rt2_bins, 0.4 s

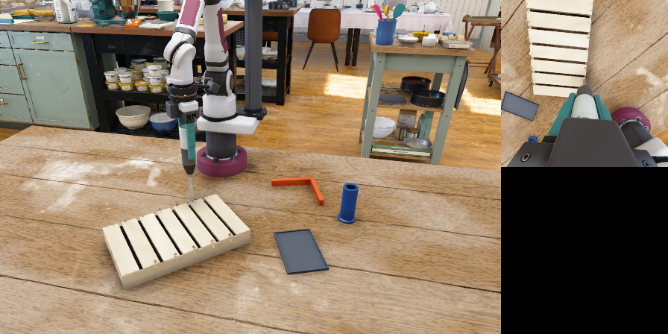R 292 6 953, 0 0 -100, -72 -69 0, 35. Camera 1113 360 1376, -86 -20 -47, -23 97 0

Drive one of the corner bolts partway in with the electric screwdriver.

0 128 128 127 128 128 128 252
